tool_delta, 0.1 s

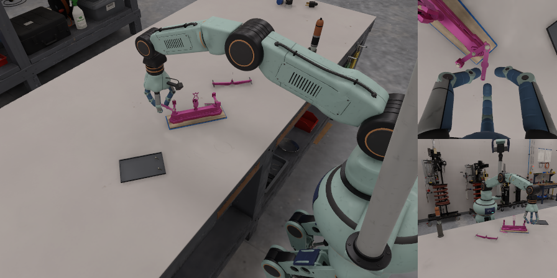R -181 750 884, 0 100 0, -84 0 -54, 30, tips 0 -22 145, 20 12 147, -20 12 146. Base. Camera 836, 0 73 69, 100 1 0

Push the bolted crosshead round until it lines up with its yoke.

R498495499500500511501t500499500i500500500m499500500 B500500500
